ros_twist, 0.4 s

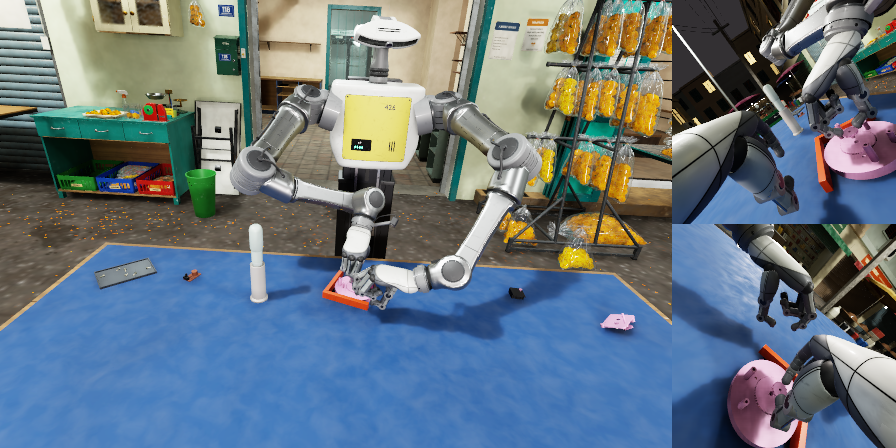R 501 -56 35, 6 -8 -99, 96 -28 8, 7, tips 17 34 122, 18 67 124, 7 48 70, -11 46 62. L 620 -36 60, -10 -50 -86, 11 85 -51, 17, tips 16 -27 122, 17 -74 124, 7 -47 80, -11 -44 72. Base. Camera 1386 -119 628, -90 0 -43, -2 100 5

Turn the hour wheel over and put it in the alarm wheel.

right_twist: {linear: {x: 0.001, y: 0.001, z: -0.004}, angular: {x: 0.00, y: 0.00, z: 0.00}}
right_gripper: {position: 0.000}
right_thumb: {thumb_x: -0.002, thumb_y: 0.000, thumb_z: 0.002}
right_index: {index_x: 0.000, index_y: 0.000, index_z: 0.000}
right_middle: {middle_x: 0.000, middle_y: 0.000, middle_z: 0.000}
right_ring: {ring_x: 0.000, ring_y: 0.000, ring_z: 0.000}
left_twist: {linear: {x: 0.004, y: 0.004, z: -0.003}, angular: {x: 0.00, y: -0.05, z: -0.07}}
left_gripper: {position: 0.017}
left_thumb: {thumb_x: 0.000, thumb_y: 0.000, thumb_z: 0.000}
left_index: {index_x: 0.000, index_y: 0.000, index_z: 0.000}
left_middle: {middle_x: 0.000, middle_y: 0.000, middle_z: 0.000}
left_ring: {ring_x: 0.000, ring_y: 0.000, ring_z: 0.000}
cmd_vel: {linear: {x: 0.000, y: 0.000}, angular: {z: 0.000}}
